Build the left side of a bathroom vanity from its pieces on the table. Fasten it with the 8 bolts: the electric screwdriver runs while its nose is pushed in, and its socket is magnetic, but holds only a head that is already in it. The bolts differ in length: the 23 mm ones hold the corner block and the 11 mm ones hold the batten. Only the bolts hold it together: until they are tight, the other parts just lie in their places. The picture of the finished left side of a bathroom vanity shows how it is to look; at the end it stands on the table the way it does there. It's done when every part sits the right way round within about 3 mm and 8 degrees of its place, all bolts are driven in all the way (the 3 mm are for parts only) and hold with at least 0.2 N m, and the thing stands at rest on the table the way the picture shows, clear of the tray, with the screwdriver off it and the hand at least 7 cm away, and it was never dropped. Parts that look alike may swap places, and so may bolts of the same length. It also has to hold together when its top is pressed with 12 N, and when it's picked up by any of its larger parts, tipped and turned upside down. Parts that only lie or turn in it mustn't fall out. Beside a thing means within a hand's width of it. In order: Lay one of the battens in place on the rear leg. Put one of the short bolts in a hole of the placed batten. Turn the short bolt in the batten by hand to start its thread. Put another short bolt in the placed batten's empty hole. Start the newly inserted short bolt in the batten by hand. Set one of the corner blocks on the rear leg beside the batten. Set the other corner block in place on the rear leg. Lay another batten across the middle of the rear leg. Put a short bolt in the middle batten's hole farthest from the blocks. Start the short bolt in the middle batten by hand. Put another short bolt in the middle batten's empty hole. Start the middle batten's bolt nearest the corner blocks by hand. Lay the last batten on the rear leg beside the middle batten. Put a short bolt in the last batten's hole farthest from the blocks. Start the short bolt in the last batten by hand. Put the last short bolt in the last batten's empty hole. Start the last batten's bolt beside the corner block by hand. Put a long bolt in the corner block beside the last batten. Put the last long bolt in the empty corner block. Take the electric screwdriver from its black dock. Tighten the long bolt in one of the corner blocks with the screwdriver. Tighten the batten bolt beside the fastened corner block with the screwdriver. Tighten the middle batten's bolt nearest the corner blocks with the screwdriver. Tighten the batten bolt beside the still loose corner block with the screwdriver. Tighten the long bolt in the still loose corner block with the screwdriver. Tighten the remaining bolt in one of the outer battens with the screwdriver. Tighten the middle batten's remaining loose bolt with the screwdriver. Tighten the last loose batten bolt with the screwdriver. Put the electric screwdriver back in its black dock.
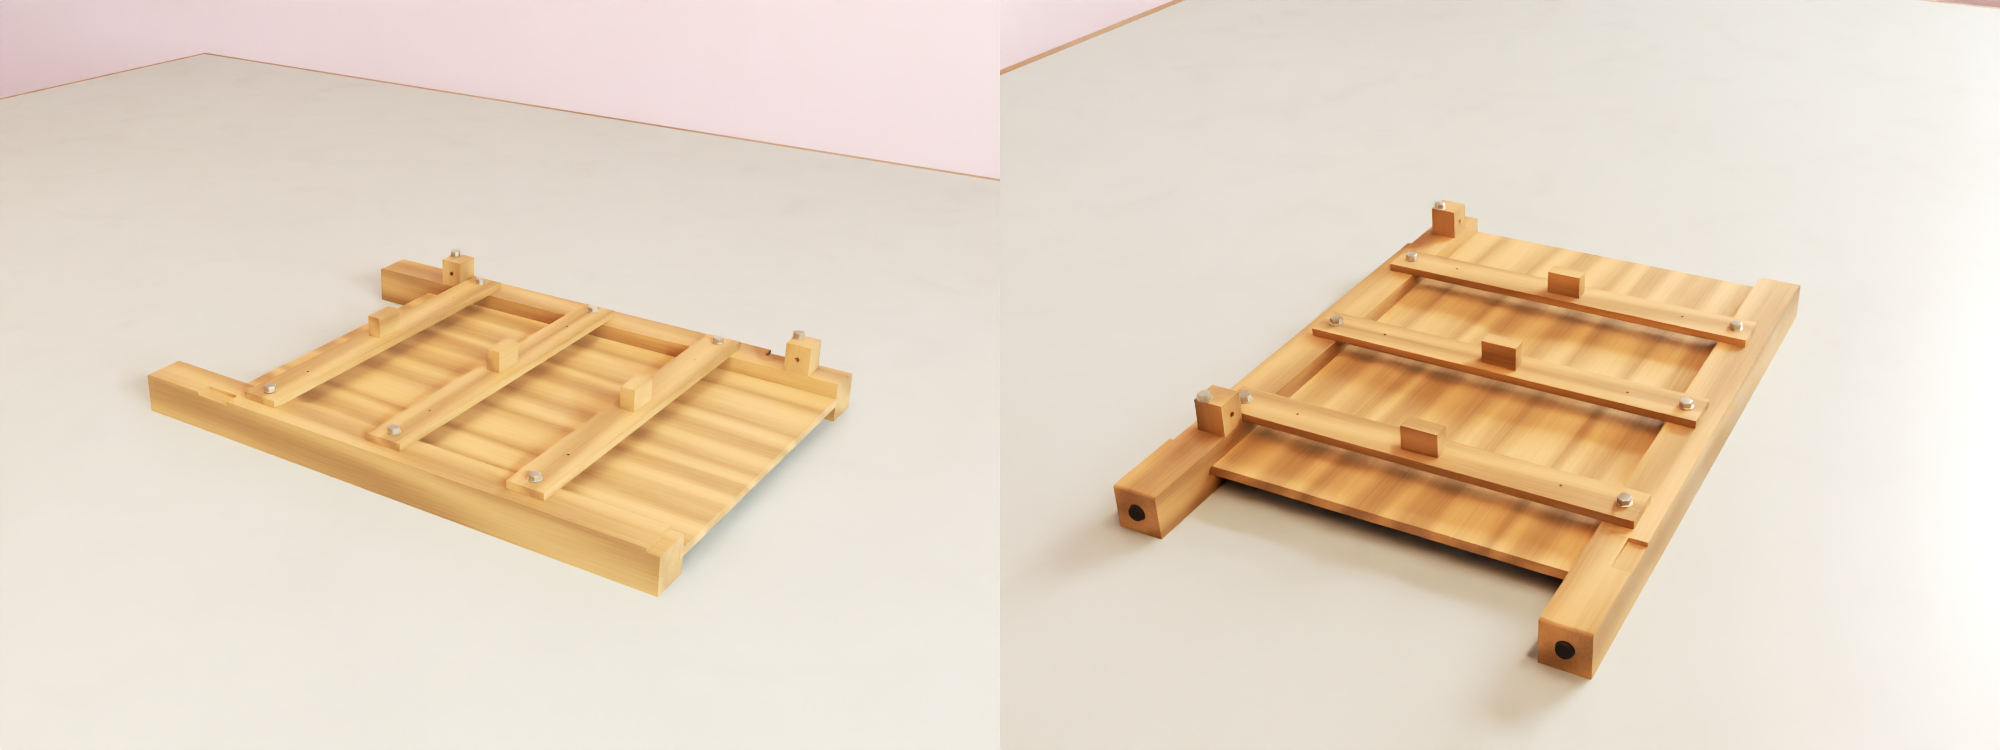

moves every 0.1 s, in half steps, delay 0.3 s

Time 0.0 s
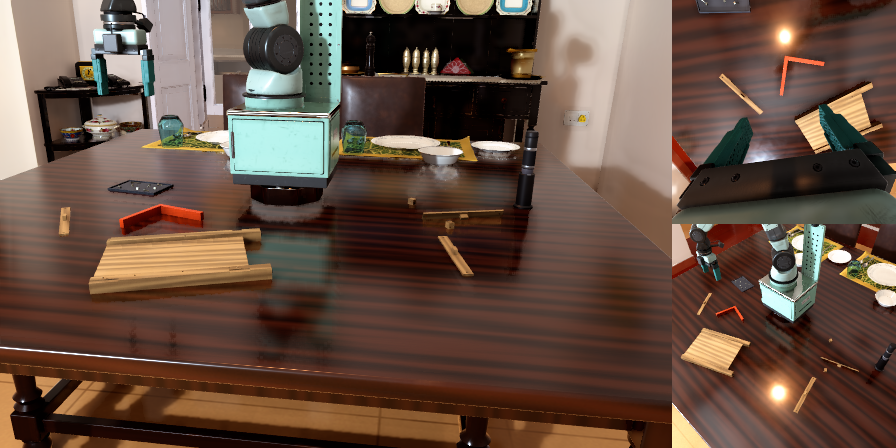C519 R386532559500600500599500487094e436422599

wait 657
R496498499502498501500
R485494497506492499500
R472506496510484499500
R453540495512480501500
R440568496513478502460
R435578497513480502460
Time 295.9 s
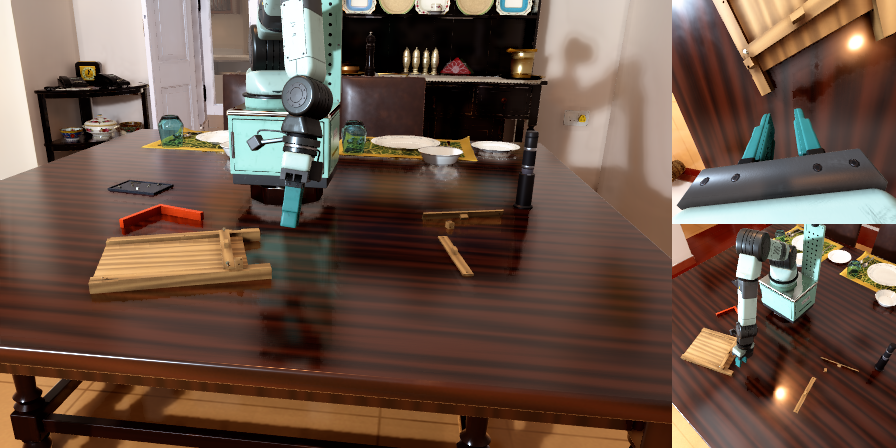C519 R485582500499597476513524596030e476452547

R594496565497522464500
R591496561498522467500
R589498557498522470500
R590498556499522473500
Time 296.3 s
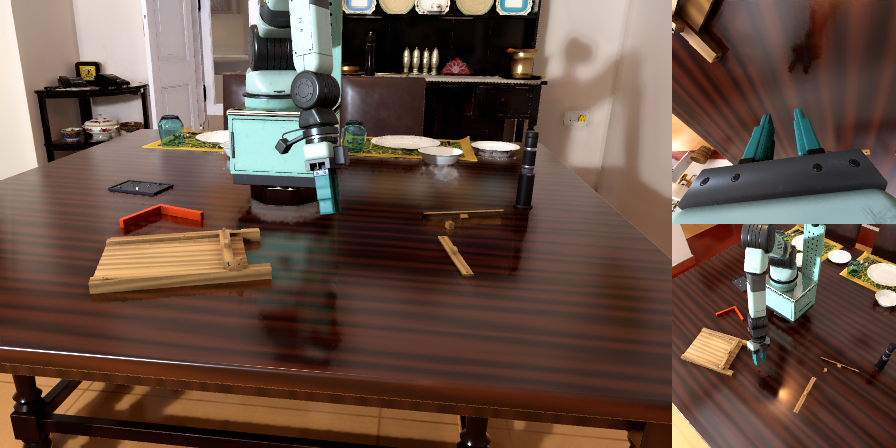C519 R502581512519594472532521592030e482448553

R589498554499522476500
R588500556500524478500
R587504561500524478500
R589508562499526480500
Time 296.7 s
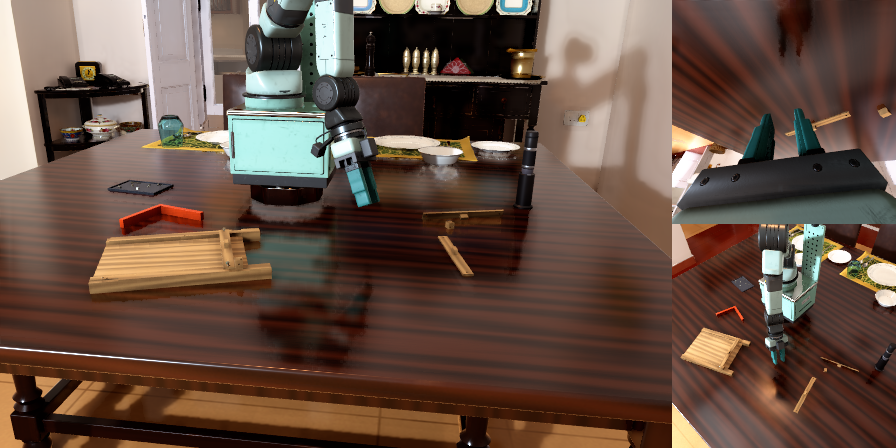C519 R521580524532589467551513585030e495448558

R586514562498528482500
R585518559496530485500
R585520557494532487500
R584522554494536487500
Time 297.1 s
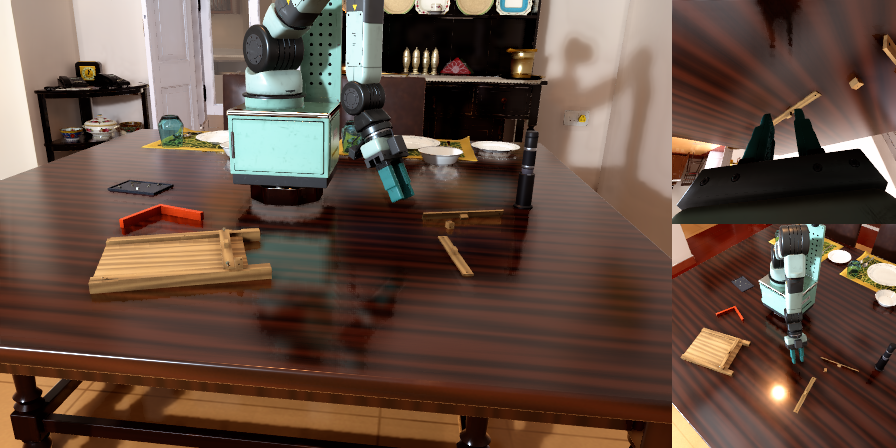C519 R540582538538583460568504573030e511452568

R581526554493540488500
R569534548490542493500
R551540539491538496500
R529542524494524498500
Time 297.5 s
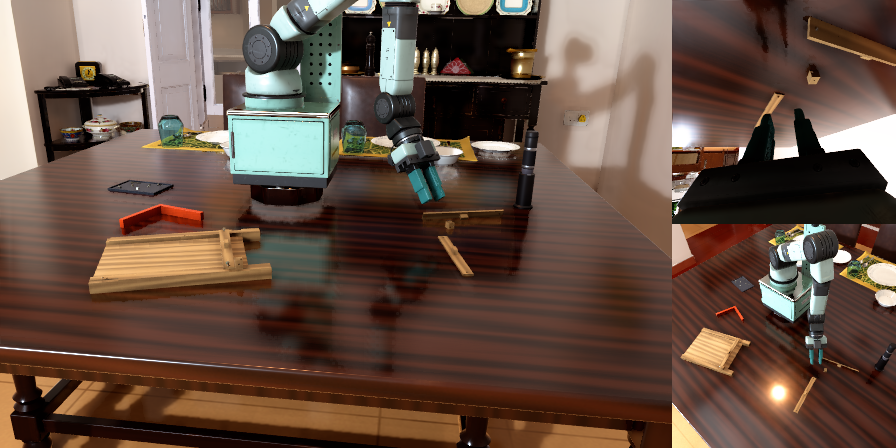C519 R560588551532577445587500549030e530460585

R511536512497512498500
R502518504498504499500
hold
hold
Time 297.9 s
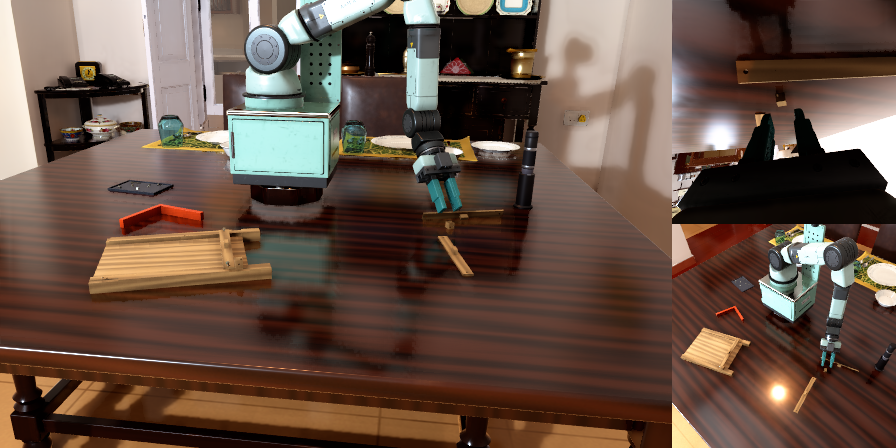C519 R565595556524574437594500535030e540471597

hold
hold
hold
hold
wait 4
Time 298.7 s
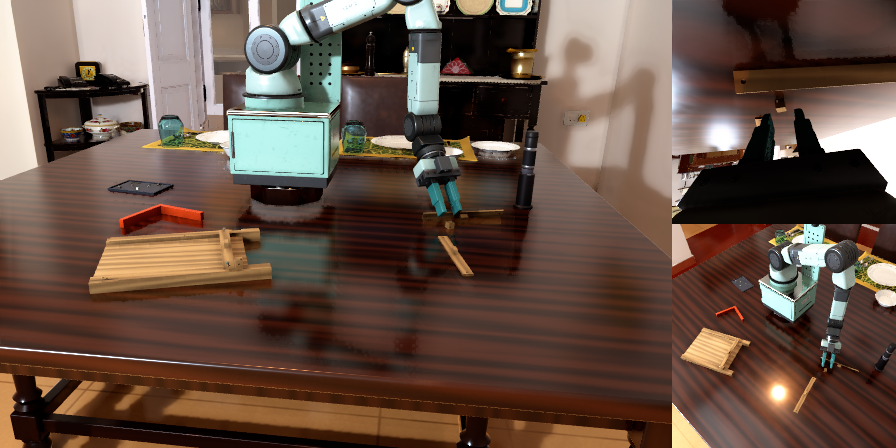C519 R565596556523574437594500535030e540471597

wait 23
R500508500
R500518500
R500522500
R498520499
R498516499
R498510499
R500506500
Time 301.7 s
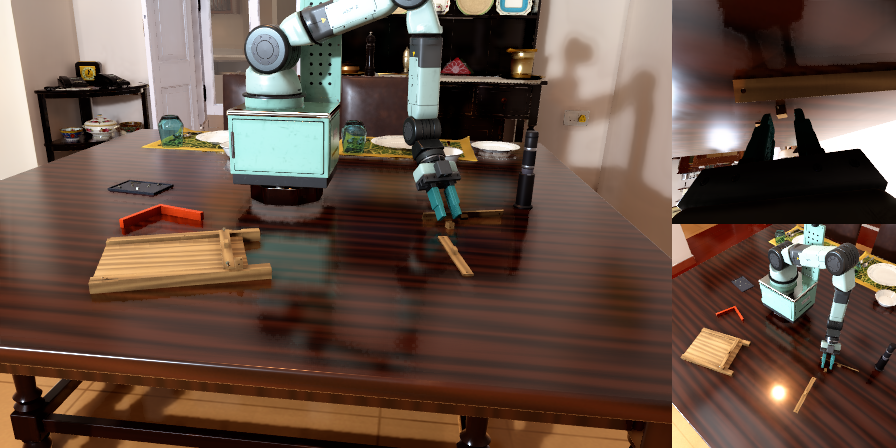C519 R565599556523574437594500535030e542475596

hold
hold
R500500500500500500470
hold
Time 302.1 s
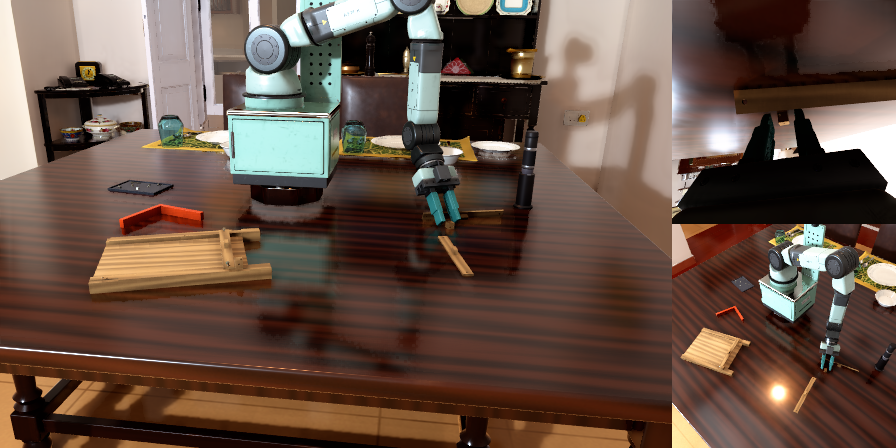C519 R565601556523574437594500535030e542477596

hold
hold
hold
hold
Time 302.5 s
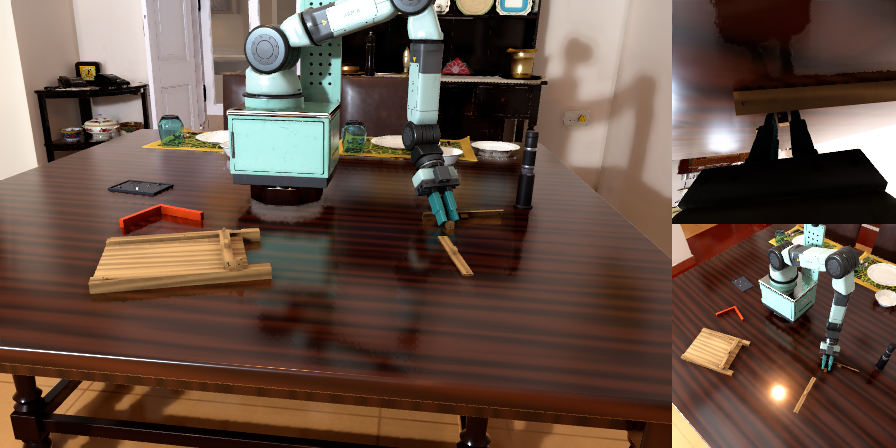C519 R565601556524574437594500535013e542477596

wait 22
R498490499499498502500
R494468498501496506500
R481448492503486514500
R460440481507468529500
R439440469510454543500
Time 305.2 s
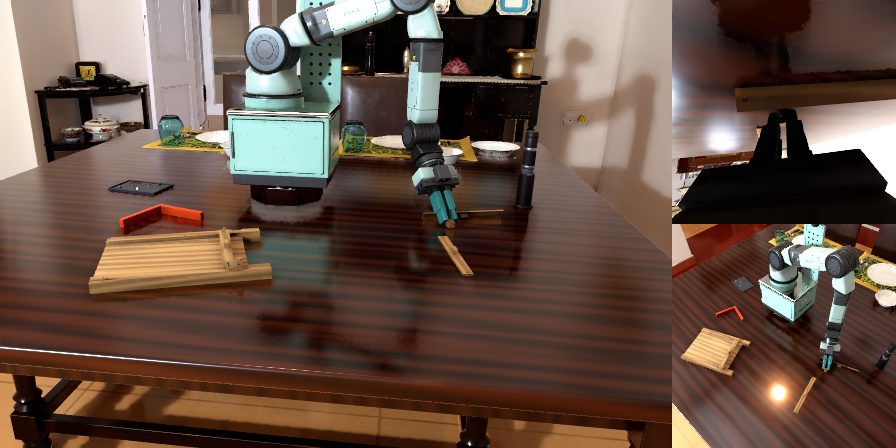C519 R564597555523575438593502537013e541473596

R422442462510448545500
R411450457508448542500
R403460454506450538500
R402468452505452532500
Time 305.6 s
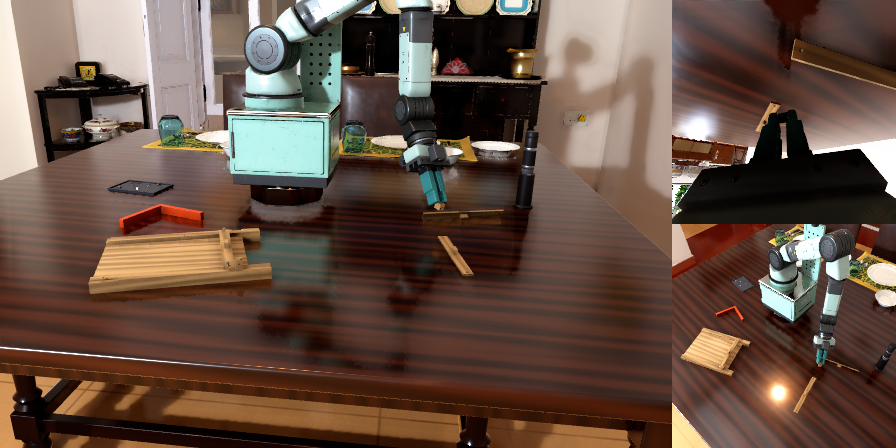C519 R553586550519584449575521563013e531457593

R407472452504456527500
R407474452502458526500
R406480454502460523500
R407486452501460520500
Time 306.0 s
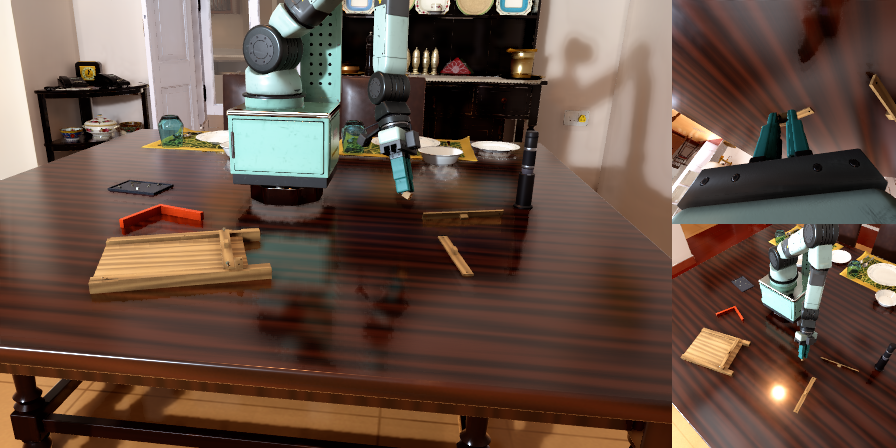C519 R532578539515589458541533585013e517446583

R404486450499462519500
R402486449499462519500
R405488451498464518500
R407490452496464517500
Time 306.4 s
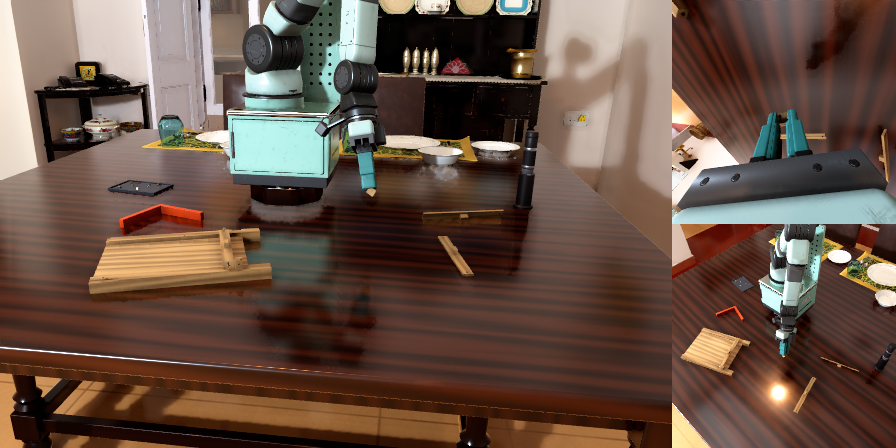C519 R511574529513592462507537593013e502441572

R404488453496464517500
R406490454496466514500
R405492451496466514500
R406494449494464516500
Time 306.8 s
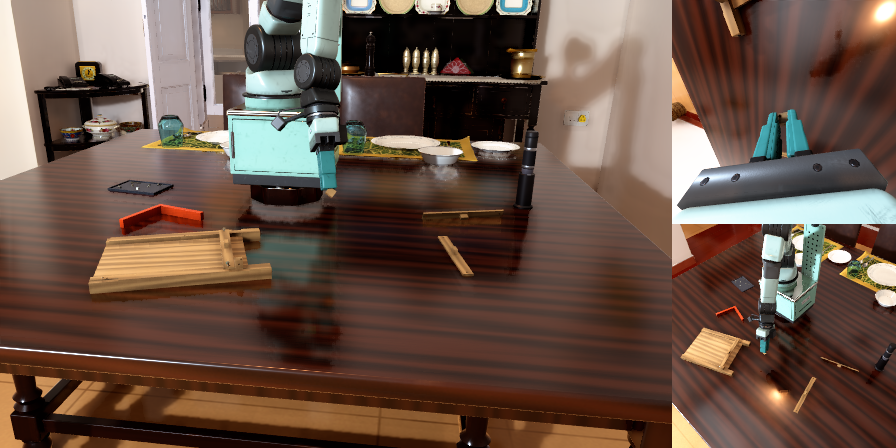C519 R491572518511592464477538590013e486439564

R405498444493464514500
R404502446491464513500
R408504451490466515500
R409504453490466515500
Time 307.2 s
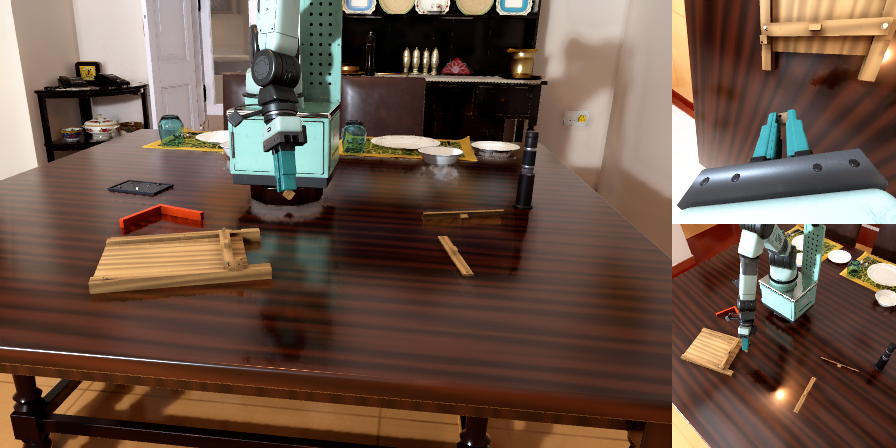C519 R468571505511592462447538576013e468440557

R405508456490464515500
R407508459487464516500
R406508457484464516500
R409508453483462518500
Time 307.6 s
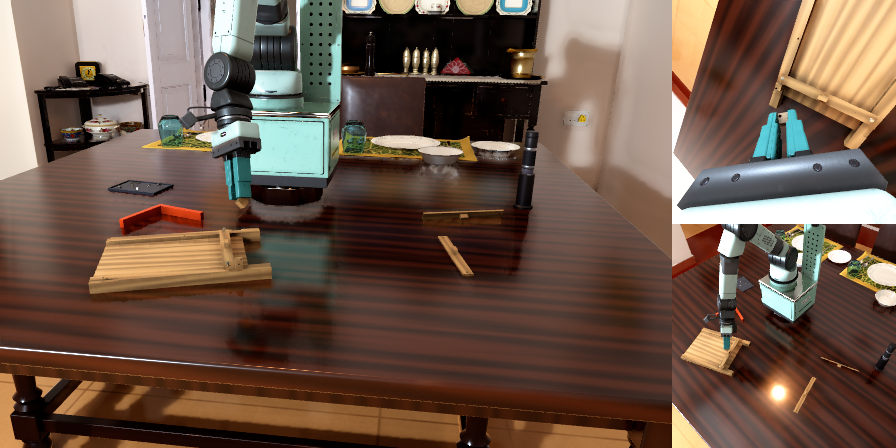C519 R450572496512590459428536559013e453444552

R410512454482462517500e452538478
R410516454478460519500
R409522453476458522500
R410528452472456524500
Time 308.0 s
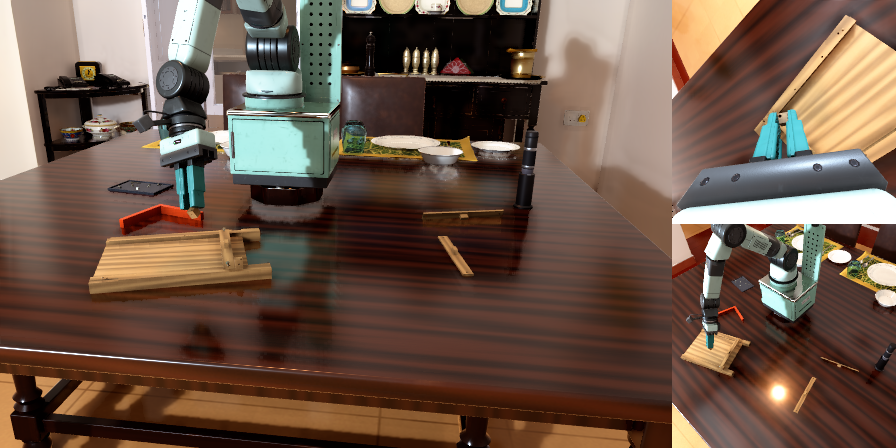C519 R431574486513587452411532532013e444451547

R407538452465454527500
R415548455462458528500
R431556463463464526500
R456554476472474520500
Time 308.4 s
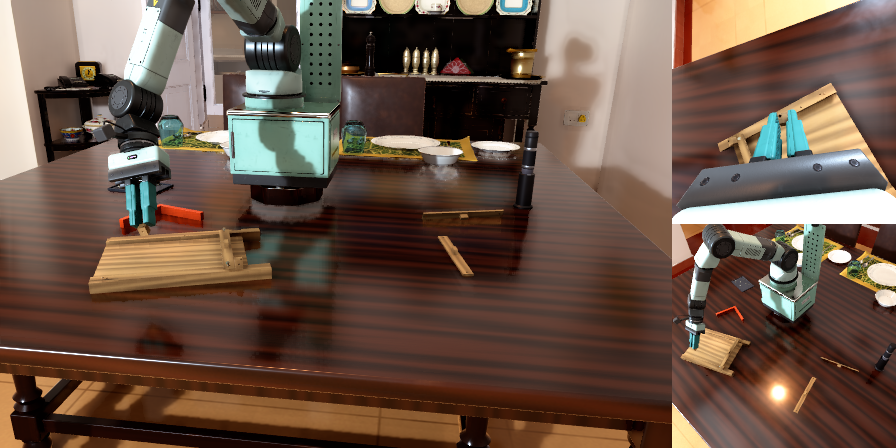C519 R411580476517578440402518495013e433465541

R476550489483486511500
R491538496
R499520497
R499504497
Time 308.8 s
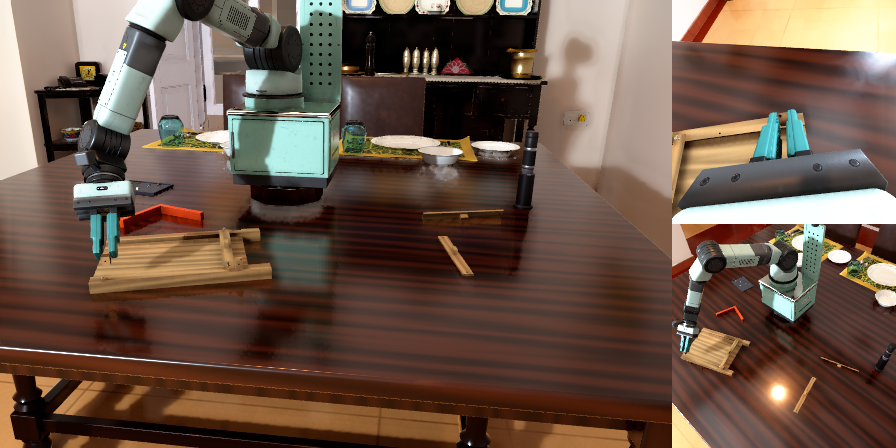C519 R400592471520567429404500473013e423482537

R500500500500500500500
hold
hold
hold
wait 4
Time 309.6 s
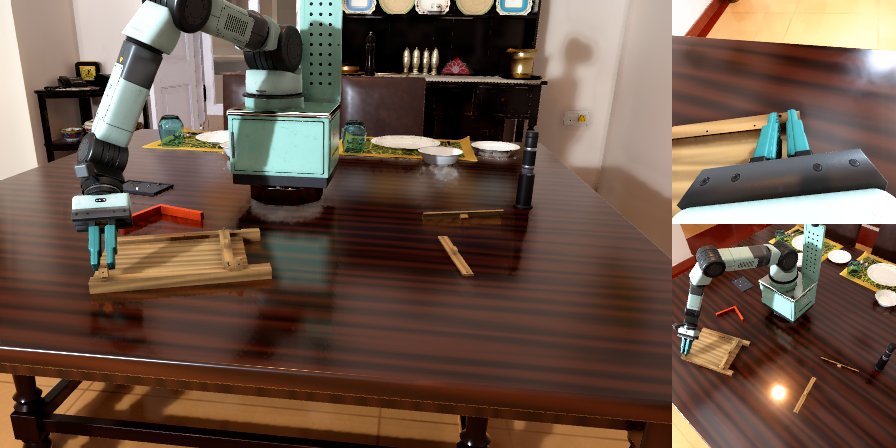C519 R400594470520567428404500473013e423485536

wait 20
R501500498
hold
R501502498
hold
R500502500
R500502500
R500502500
R500502500
R500502500
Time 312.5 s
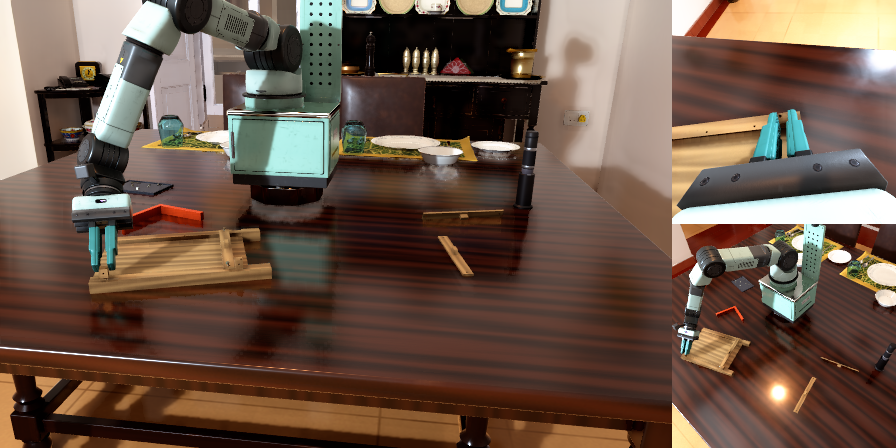C519 R400594470520567428404500473013e423485536

R500502500
R500502500
R500504500
hold
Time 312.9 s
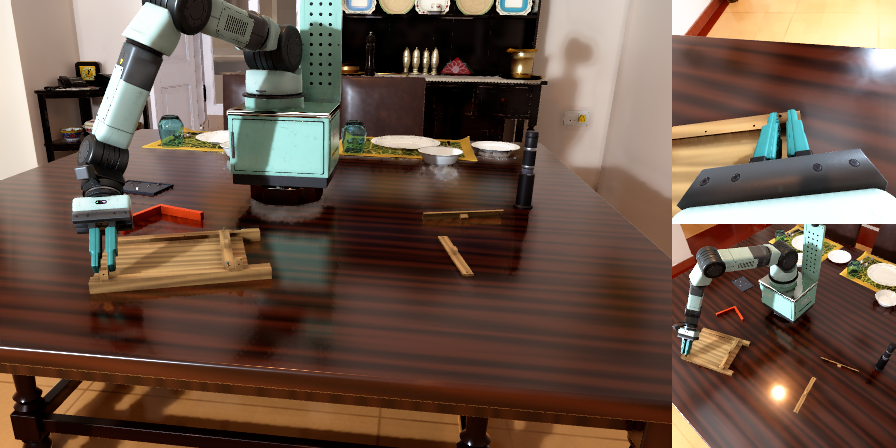C519 R400595470520567428404500473013e423486536

R500500500
hold
hold
hold
hold
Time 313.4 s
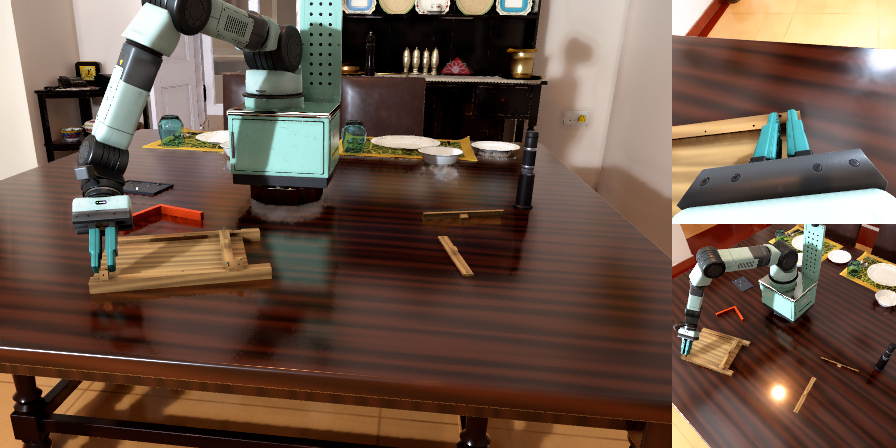C519 R400595470520566428404500473013e423486536

hold
hold
hold
hold
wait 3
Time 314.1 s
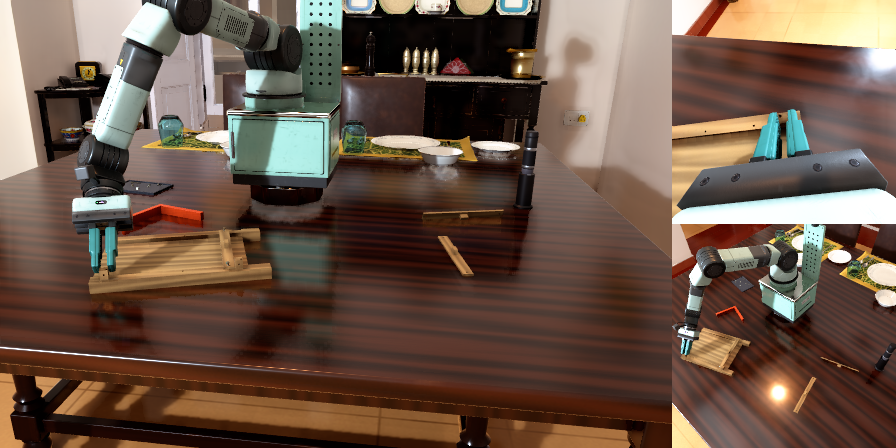C519 R400595470520567428404500473013e423486536

hold
hold
hold
hold
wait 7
